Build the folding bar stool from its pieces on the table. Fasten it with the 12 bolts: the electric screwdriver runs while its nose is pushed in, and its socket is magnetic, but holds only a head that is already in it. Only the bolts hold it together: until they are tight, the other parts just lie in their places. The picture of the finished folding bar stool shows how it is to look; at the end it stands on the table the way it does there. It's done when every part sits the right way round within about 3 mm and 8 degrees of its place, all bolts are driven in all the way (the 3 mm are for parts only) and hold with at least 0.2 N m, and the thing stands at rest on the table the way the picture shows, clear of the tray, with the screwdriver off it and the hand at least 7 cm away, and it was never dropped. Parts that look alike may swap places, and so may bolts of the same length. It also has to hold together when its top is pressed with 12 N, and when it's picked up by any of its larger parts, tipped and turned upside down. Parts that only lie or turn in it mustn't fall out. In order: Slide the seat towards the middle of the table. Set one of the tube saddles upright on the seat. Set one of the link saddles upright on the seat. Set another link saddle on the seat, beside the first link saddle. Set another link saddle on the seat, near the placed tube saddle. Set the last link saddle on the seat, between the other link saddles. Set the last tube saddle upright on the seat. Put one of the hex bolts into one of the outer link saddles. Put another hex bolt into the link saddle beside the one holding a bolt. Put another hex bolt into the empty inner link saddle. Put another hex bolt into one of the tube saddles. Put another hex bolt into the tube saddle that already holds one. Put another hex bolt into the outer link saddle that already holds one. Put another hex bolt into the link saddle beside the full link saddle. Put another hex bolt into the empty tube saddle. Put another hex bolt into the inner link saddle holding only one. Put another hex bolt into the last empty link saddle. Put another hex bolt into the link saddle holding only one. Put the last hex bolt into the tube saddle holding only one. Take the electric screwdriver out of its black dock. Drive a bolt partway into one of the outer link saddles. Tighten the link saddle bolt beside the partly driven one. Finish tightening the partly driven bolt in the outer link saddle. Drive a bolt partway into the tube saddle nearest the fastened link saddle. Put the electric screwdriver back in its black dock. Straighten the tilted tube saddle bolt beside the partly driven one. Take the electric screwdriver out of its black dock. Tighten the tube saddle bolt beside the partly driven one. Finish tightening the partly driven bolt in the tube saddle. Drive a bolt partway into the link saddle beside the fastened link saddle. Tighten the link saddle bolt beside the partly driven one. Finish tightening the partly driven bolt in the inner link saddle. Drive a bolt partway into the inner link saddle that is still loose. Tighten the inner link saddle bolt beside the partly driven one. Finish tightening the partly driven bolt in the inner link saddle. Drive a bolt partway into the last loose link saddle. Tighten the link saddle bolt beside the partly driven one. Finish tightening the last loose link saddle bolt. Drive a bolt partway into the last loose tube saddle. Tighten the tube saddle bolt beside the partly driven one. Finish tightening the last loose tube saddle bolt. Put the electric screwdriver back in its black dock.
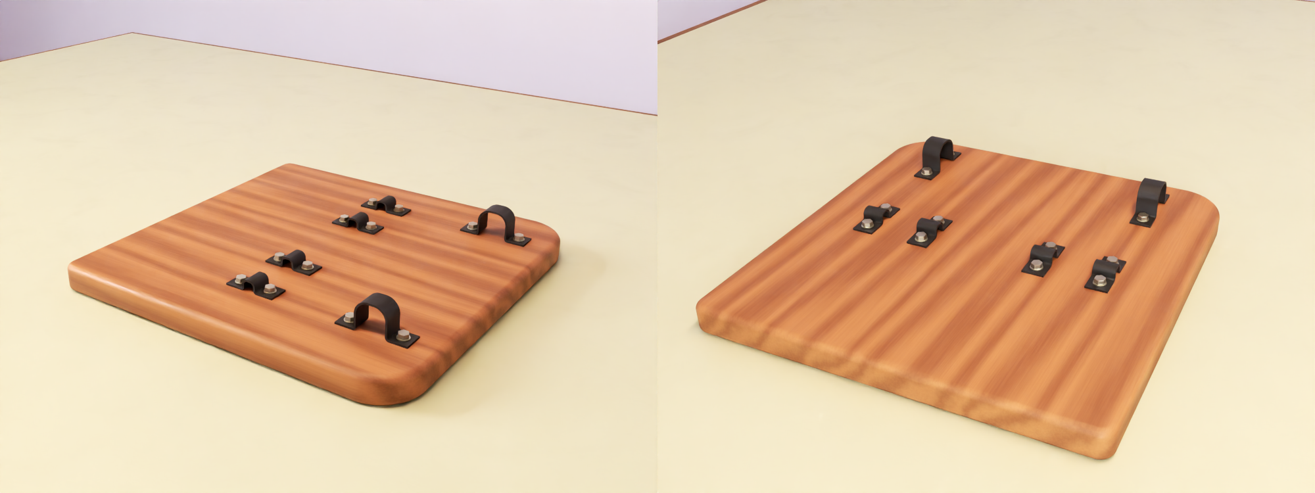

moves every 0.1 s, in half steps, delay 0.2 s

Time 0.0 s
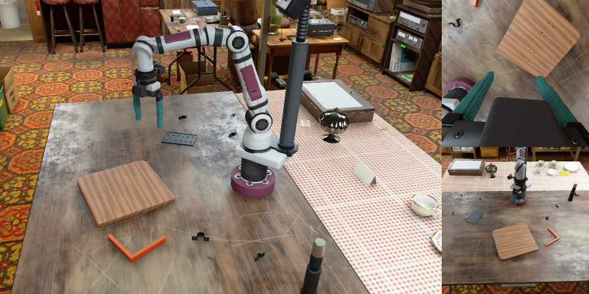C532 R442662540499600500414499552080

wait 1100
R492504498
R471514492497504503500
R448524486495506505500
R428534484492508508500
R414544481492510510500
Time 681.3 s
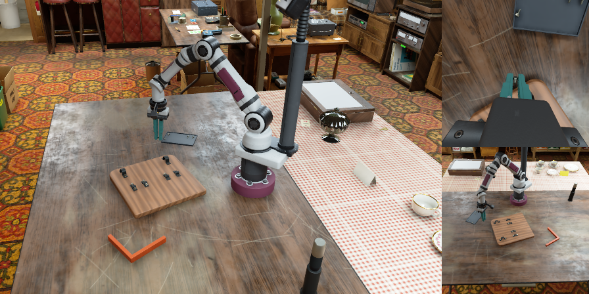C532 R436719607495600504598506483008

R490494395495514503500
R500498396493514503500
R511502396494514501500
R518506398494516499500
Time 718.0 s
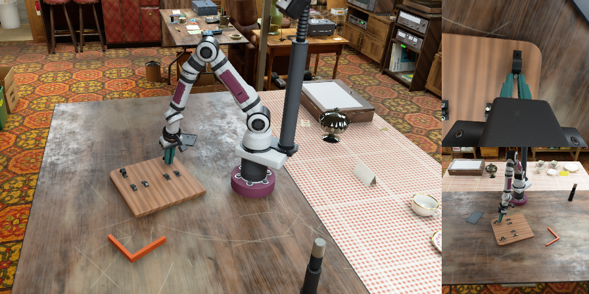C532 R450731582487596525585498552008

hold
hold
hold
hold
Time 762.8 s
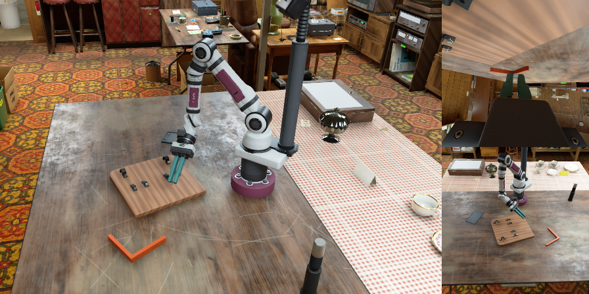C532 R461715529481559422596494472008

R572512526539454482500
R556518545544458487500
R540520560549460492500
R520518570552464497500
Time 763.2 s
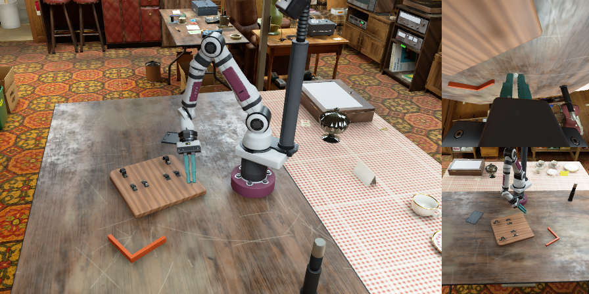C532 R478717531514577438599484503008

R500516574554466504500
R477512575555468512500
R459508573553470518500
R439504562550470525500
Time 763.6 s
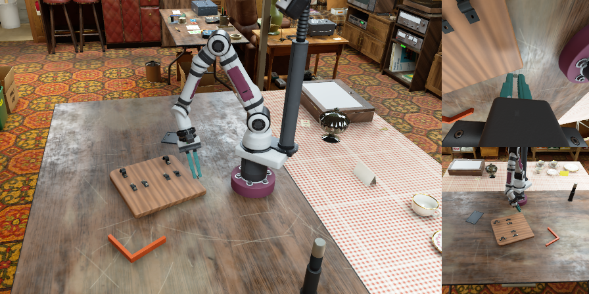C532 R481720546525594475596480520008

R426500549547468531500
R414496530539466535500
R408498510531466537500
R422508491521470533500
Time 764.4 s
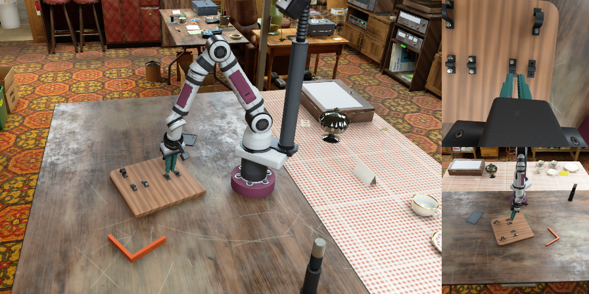C532 R453724556485596525585500552008

hold
hold
hold
hold
hold
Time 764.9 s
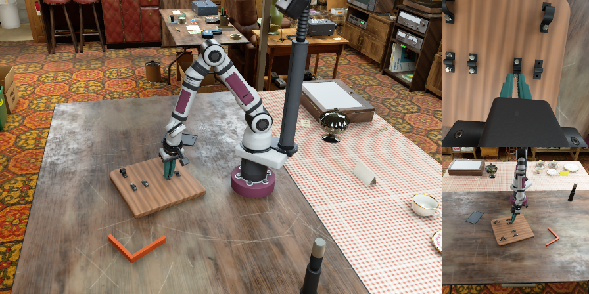C532 R453728555484596524585501553008

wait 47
R502508500
R504514501
R504512501
hold
R500502500
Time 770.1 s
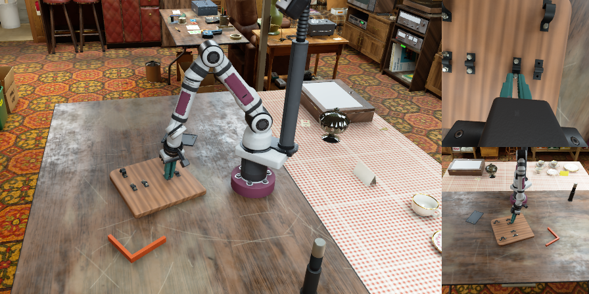C532 R453729556484596524585501553008

hold
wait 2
R498498502
hold
R498500502
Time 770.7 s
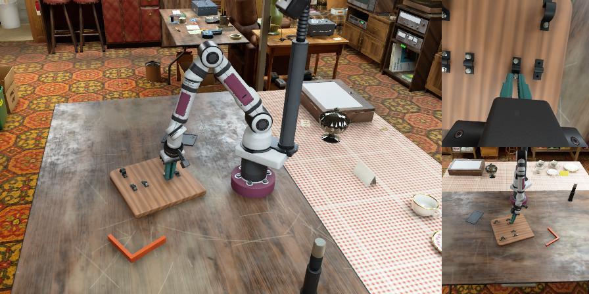C532 R453730556484596524585501553008

hold
hold
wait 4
R502504500
R502506500
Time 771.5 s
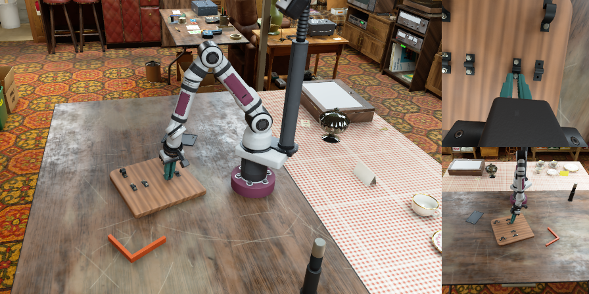C532 R453730556484596524585501553008

hold
R500504500500500500500
hold
hold
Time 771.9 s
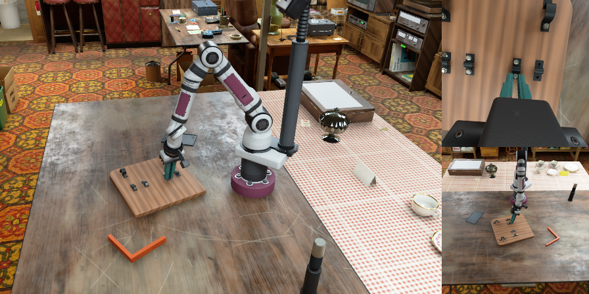C532 R453730556484596524585501553008

hold
hold
R502504498
hold
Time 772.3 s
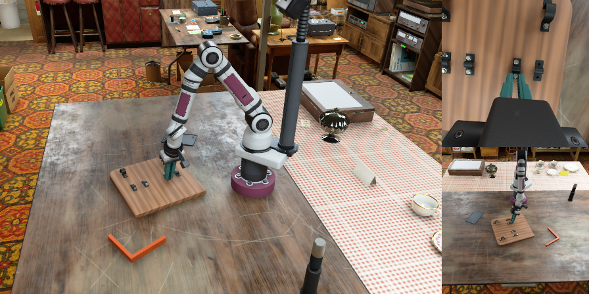C532 R453730556484596525585501553008

hold
hold
hold
hold
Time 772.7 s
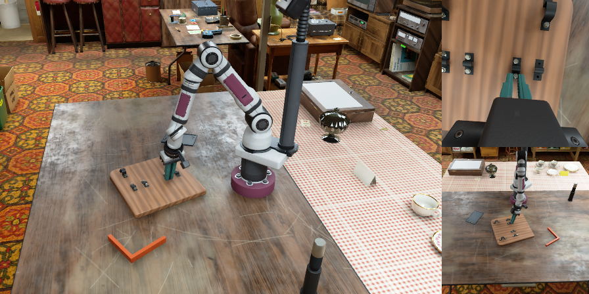C532 R453731556484596524585501553008

hold
hold
R498504500
hold
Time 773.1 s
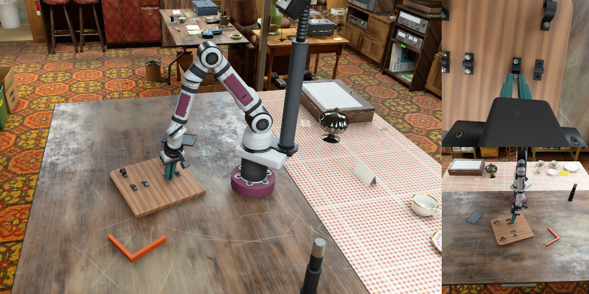C532 R453731556484596524585501553008

hold
R500500500
hold
hold
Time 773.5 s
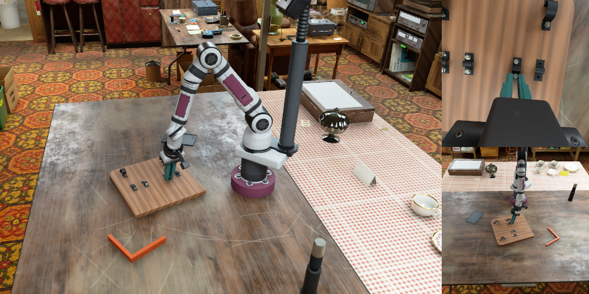C532 R453731556484596524585501553008

hold
hold
R500500500500500500515
R500500500500500500505
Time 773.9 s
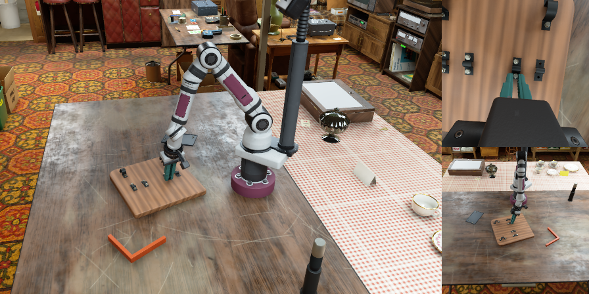C532 R453731556484596524585501553008

hold
hold
hold
hold
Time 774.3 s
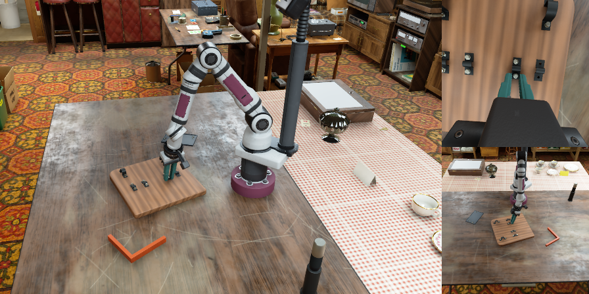C532 R453731556484596524585501553013

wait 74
R500490498
R500478498
R496468501502498500500
R486462507502496500500
R465464527504492499500
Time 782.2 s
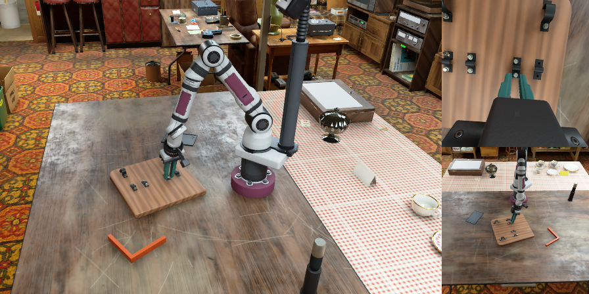C532 R453728555484596524585501553013

R448470552507488495507
R441478571510484492500
R442480579510482490500
R448484587508482490500
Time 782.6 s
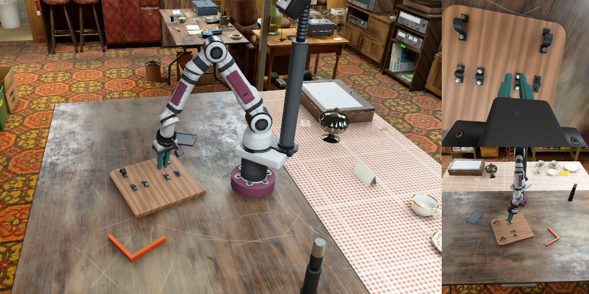C532 R445721563484595526581497559013

R456486591507480487500
R467492595505480487500
R475496597505480485500
R480498600501478484500
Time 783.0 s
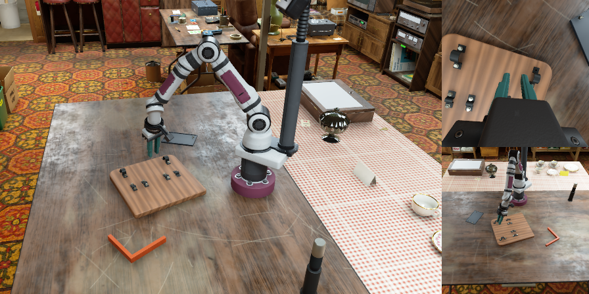C532 R435718581489595528571488569020

R486500599500478484500
R497504600497476485500
R502506601495476487500
R511510601490474488500
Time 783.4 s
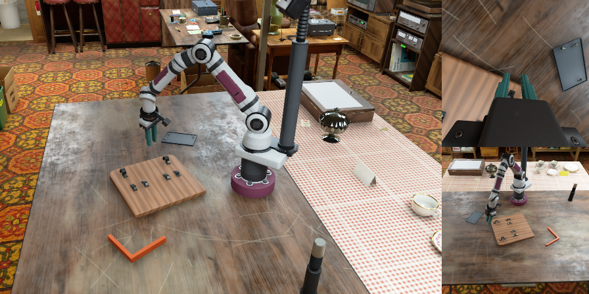C532 R432718601496596526557481580020

R515512600490474488500
R519516598488472489500
R525518593487472493500
R529520590486470497500
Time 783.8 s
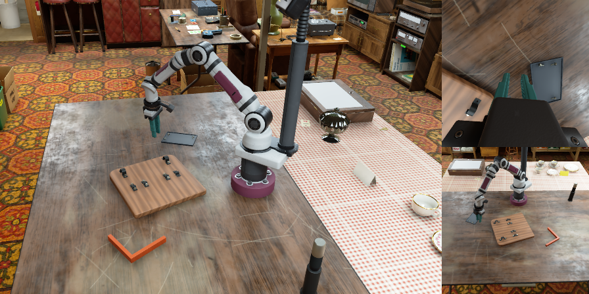C532 R434720622502598518539483590020

R532522587486470499500
R532526579485472501500
R531532566487476503500
R521538544493484503500
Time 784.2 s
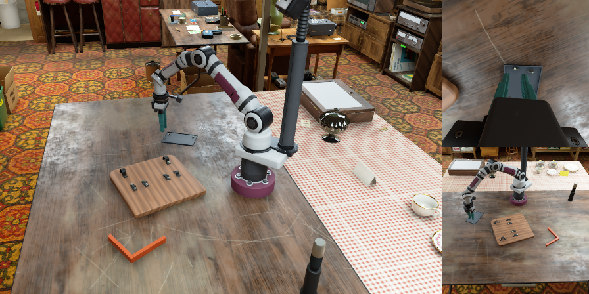C532 R440724640501600506519494598020

R512540521498492502500
R505526507
R503510503
hold
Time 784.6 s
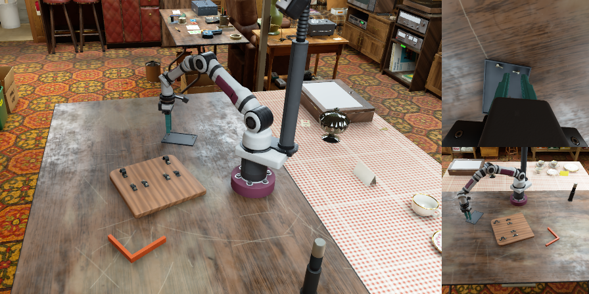C532 R444731648500600500508500600020

hold
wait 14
R500502500
R500508500500498500500
R500512500
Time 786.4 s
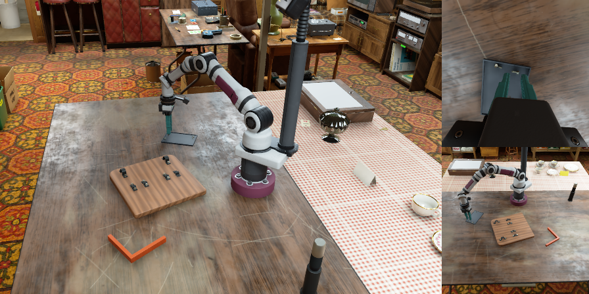C532 R444732648500600501509499600020

R500514500500498500500
R498516500
R498516500
R500514498
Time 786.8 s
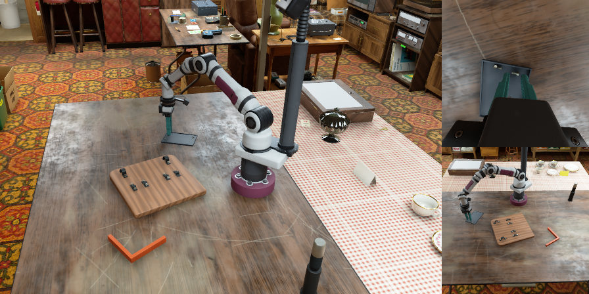C532 R444734648500600501507499600020

hold
R500502500
hold
hold
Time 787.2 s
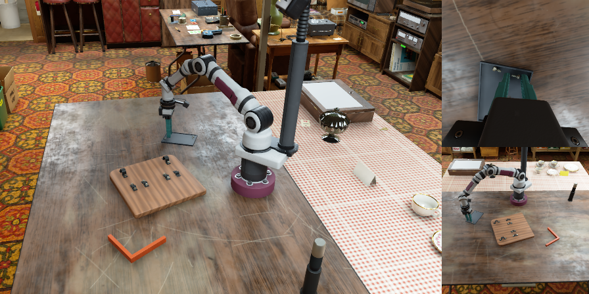C532 R444736648500600501507499600020

hold
hold
R500504500
R500506500500500500487
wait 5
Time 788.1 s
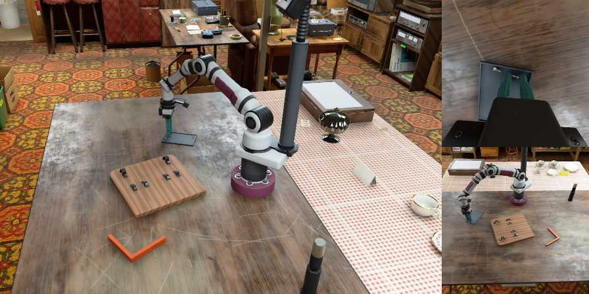C532 R444736648499600501507500600015

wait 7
R500500500
R500492500
R500484500
R500482500
R500486500
hold
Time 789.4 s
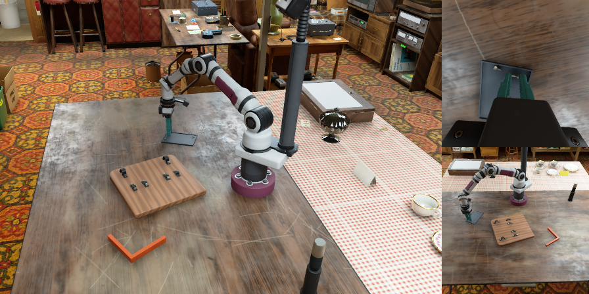C532 R444734648499600501507499600015

hold
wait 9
R500496500
R500486500
R498476498
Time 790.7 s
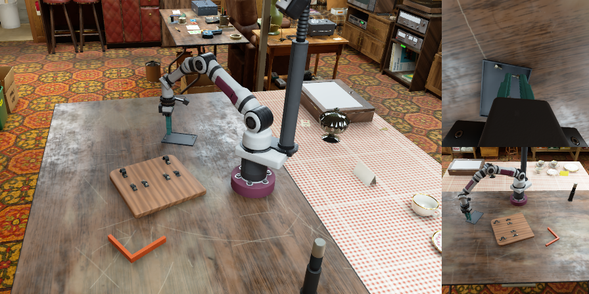C532 R444733648500600501507499600015

R492464490
R478456479502502502500
R463460455503506505500
R451466436503508505500
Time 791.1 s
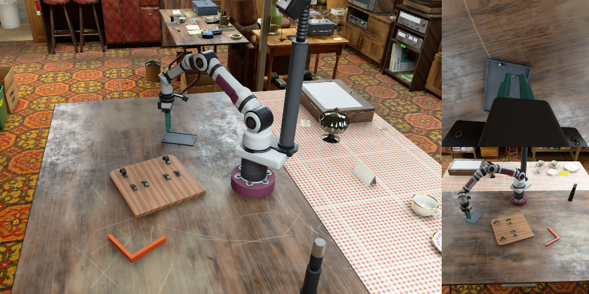C532 R443727646499600501507499600015

R447466423503508505500
R449468417503510507500
R451472414500510508500
R457476409499510506500
